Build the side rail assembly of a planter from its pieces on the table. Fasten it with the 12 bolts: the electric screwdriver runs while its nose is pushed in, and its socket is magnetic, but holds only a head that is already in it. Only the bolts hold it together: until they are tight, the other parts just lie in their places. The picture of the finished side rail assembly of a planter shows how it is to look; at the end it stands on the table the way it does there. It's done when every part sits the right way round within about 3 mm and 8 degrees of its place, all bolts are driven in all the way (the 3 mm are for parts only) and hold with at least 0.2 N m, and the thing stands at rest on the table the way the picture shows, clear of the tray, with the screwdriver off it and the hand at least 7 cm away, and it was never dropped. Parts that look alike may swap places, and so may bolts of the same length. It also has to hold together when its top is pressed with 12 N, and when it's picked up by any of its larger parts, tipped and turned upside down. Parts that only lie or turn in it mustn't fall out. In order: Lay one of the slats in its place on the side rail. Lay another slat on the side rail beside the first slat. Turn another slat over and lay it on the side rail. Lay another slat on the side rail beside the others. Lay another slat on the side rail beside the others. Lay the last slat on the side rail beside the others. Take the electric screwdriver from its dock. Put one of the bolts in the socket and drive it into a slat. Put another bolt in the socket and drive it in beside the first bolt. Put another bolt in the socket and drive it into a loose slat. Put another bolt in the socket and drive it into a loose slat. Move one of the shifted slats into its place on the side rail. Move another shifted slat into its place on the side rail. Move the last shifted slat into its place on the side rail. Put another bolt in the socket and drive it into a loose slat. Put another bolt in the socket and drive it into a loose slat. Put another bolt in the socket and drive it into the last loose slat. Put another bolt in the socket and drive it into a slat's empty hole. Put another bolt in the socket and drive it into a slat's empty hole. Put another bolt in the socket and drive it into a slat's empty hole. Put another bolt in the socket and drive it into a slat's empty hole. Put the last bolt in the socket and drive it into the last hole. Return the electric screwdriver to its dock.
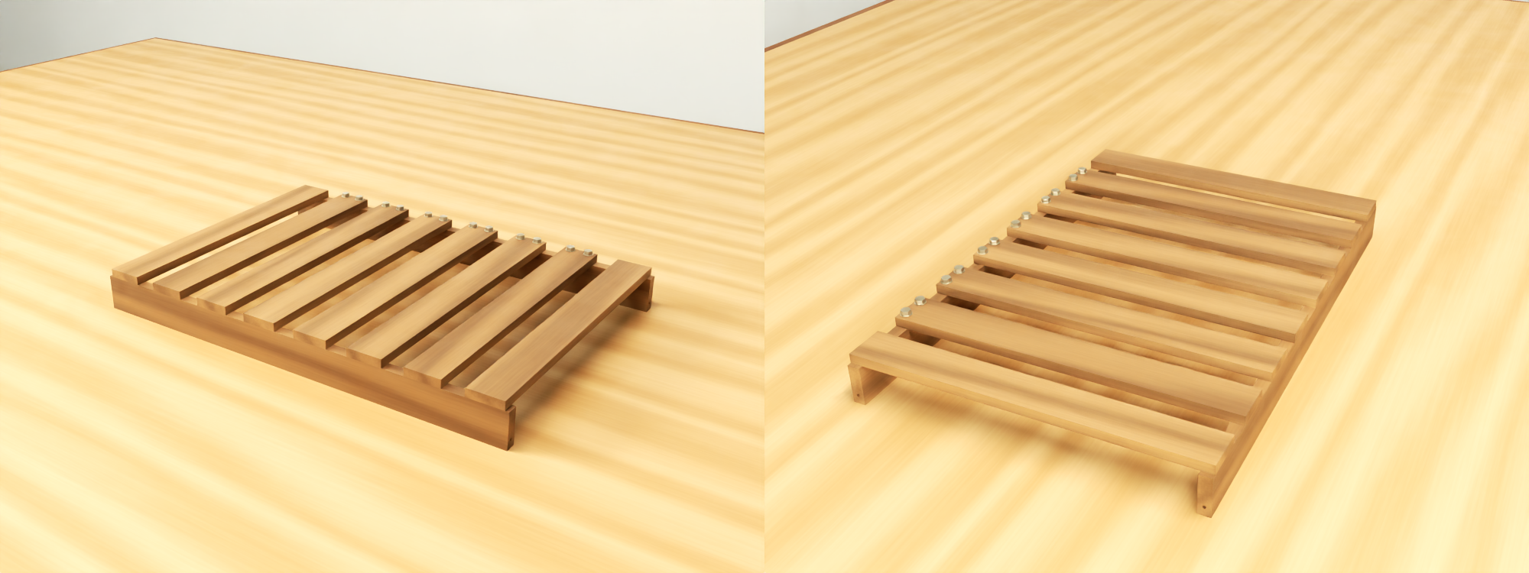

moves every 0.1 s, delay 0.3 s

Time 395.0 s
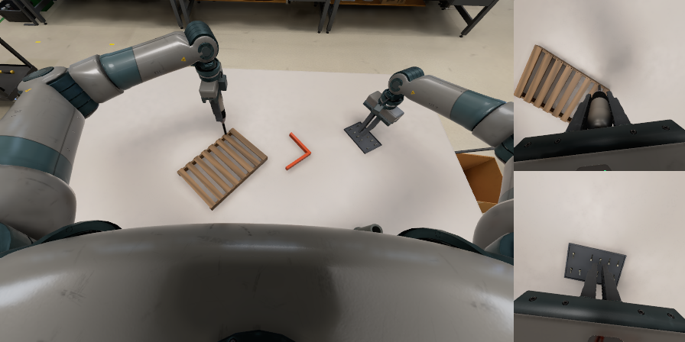C565 R622670378500600500448500585011e647577301 L470639375500600501505499600036e395575333

R499507499
R499506499
R499506499
R499504500
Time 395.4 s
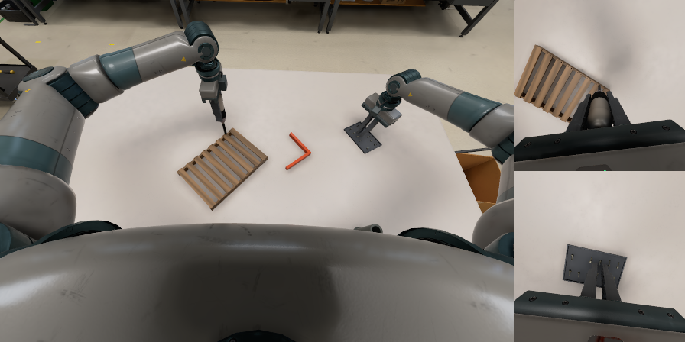C565 R621672378500600500448500585011e646578301 L470639375500600501505499600036e395575333

R499503500
R499502500
R499501499500500500489
hold
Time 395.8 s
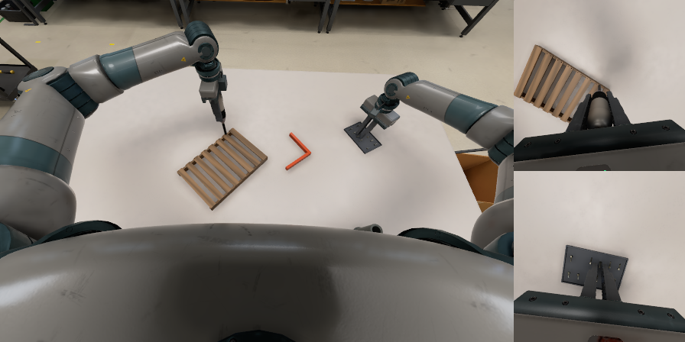C565 R621675378500600500448500585011e646579302 L470639375500600501505499600036e395575333

hold
hold
hold
hold
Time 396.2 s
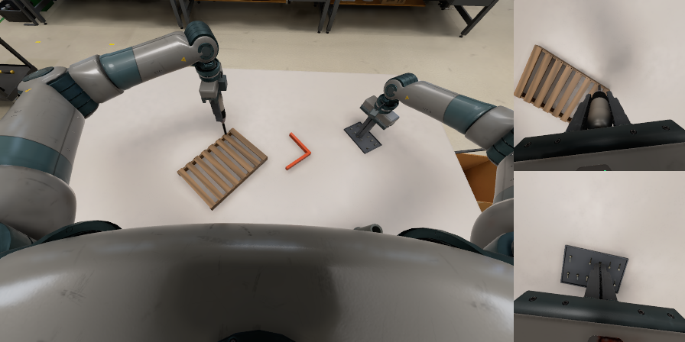C565 R621675378500600500448500585002e646579302 L470639375500600501505499600036e395575333

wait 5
Re498508500
hold
hold
hold
hold
